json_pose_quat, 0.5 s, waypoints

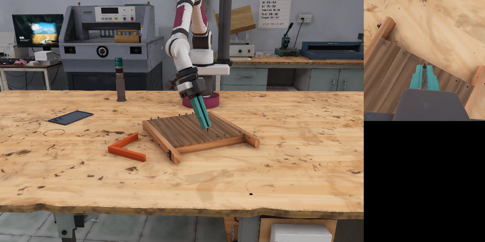R 486 4 75, 24 35 -90, 75 -66 -6, 6. Camera 1349 -32 384, -94 -4 -33, -4 100 -1
{"arm": {"position": [0.486, 0.004, 0.075], "rotation": [0.114, -0.892, -0.396, -0.187], "gripper": 0.006}}

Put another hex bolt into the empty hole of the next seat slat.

{"arm": {"position": [0.487, 0.007, 0.063], "rotation": [0.119, -0.890, -0.395, -0.196], "gripper": 0.005}}
